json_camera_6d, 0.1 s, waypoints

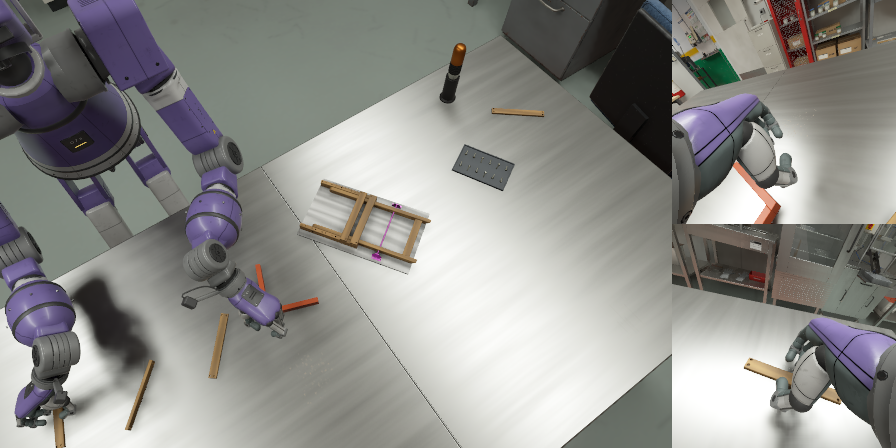R -609 428 1020, 14 71 69, -94 31 -13, 16, tips 17 25 106, 17 69 108, 6 44 74, -10 41 66. L -152 240 1036, 10 67 73, -91 -24 34, 15, tips 17 -26 106, 17 -68 108, 6 -43 75, -10 -40 66. Base. Camera 1100, -3 -45 -89
{"right": {"position": [-0.609, 0.428, 1.020], "rotation": [0.302, 0.633, -0.713, -0.943, 0.307, -0.127], "gripper": 0.016, "thumb": [0.017, 0.025, 0.106], "index": [0.017, 0.069, 0.108], "middle": [0.006, 0.044, 0.074], "ring": [-0.010, 0.041, 0.066]}, "left": {"position": [-0.152, 0.240, 1.036], "rotation": [-0.405, 0.698, -0.590, -0.909, -0.240, 0.340], "gripper": 0.015, "thumb": [0.017, -0.026, 0.106], "index": [0.017, -0.068, 0.108], "middle": [0.006, -0.043, 0.075], "ring": [-0.010, -0.040, 0.066]}, "base": [0.000, 0.000, 0.000]}

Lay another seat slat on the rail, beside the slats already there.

{"right": {"position": [-0.609, 0.431, 1.021], "rotation": [0.303, 0.628, -0.717, -0.942, 0.311, -0.125], "gripper": 0.016, "thumb": [0.017, 0.025, 0.106], "index": [0.018, 0.069, 0.107], "middle": [0.006, 0.044, 0.073], "ring": [-0.010, 0.041, 0.066]}, "left": {"position": [-0.152, 0.240, 1.037], "rotation": [-0.405, 0.698, -0.590, -0.909, -0.240, 0.340], "gripper": 0.016, "thumb": [0.017, -0.026, 0.106], "index": [0.017, -0.068, 0.108], "middle": [0.006, -0.043, 0.074], "ring": [-0.010, -0.040, 0.065]}, "base": [0.000, 0.000, 0.000]}
